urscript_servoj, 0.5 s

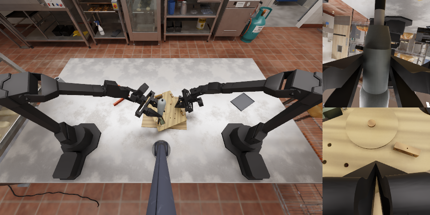R joints 51 9 123 50 30 -82, 260 -99 809, -3 58 -82, 100 5 0, 0. L joints 59 8 119 99 55 60, 146 -2 946, -43 -87 -24, 90 -42 -10, 29. Head 0 60. Camera -93 0 1412, 50 0 -87, 0 -100 0
servoj([0.8889, 0.1487, 2.1532, 0.8728, 0.5246, -1.4305]) # right
rq_move(255) # right
servoj([1.0377, 0.1463, 2.0736, 1.7305, 0.9644, 1.0487]) # left
rq_move(141) # left
set_head([0.0006, 1.0462])

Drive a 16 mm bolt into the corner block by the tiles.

servoj([1.0344, 0.1508, 2.0771, 1.7361, 0.9682, 1.0385]) # left
rq_move(180) # left
